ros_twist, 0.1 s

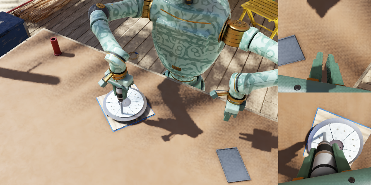R 594 -87 175, 1 1 -100, 1 -100 -1, 33. L 432 350 122, 0 1 -100, -99 -15 0, 10. Base. Camera 1157 340 976, -57 -34 -75, -51 86 0

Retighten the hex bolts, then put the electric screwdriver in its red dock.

right_twist: {linear: {x: 0.000, y: 0.000, z: -0.026}, angular: {x: 0.00, y: 0.00, z: 0.00}}
right_gripper: {position: 0.023}
left_twist: {linear: {x: 0.000, y: 0.000, z: 0.000}, angular: {x: 0.00, y: 0.00, z: 0.00}}
left_gripper: {position: 0.010}
cmd_vel: {linear: {x: 0.000, y: 0.000}, angular: {z: 0.00}}
